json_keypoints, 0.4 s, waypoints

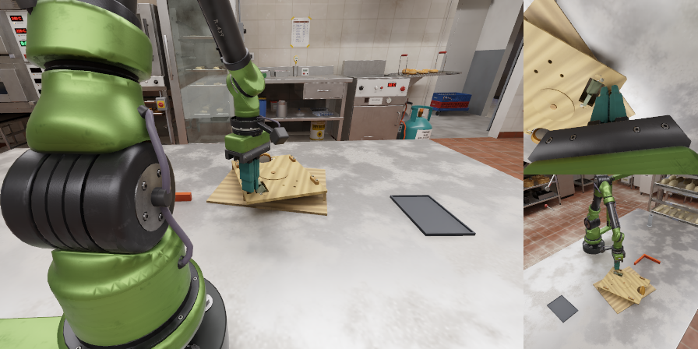R 314 -108 59, 0 0 -100, -80 61 0, 6. Camera -174 -122 314, 90 -2 -43, -3 -100 -1
{"arm": {"points": [314.0, -108.2, 179.3, 324.6, -116.4, 59.3, 303.7, -100.6, 59.3]}}

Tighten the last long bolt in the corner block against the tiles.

{"arm": {"points": [312.3, -104.9, 179.2, 316.0, -117.4, 59.2, 308.5, -93.2, 59.1]}}
